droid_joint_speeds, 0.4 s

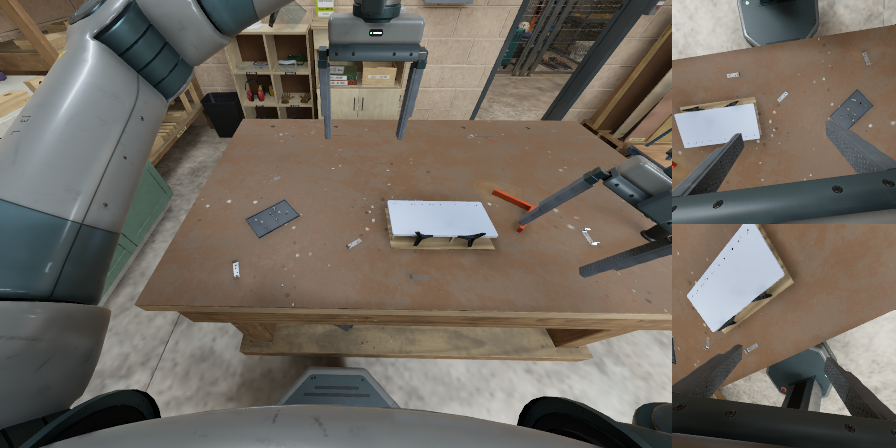R joints 45 95 -33 124 -65 84 -106, 394 -429 196, 5 36 -93, -66 -69 -30, 128. L joints 105 7 -73 86 -75 109 -96, 551 -48 341, 0 0 -100, 0 100 0, 128. Torso joints 604. Base. Camera 131 -2 564, 64 1 -77, 2 -100 0

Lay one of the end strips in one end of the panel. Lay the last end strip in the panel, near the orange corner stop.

[0.14, -0.41, -0.30, 0.12, -0.26, -0.11, 0.65, 0.00, -0.04, 0.01, -0.02, 0.05, -0.03, -0.04, 0.02, 0.00, 0.031, 0.000, 0.000, 0.000]
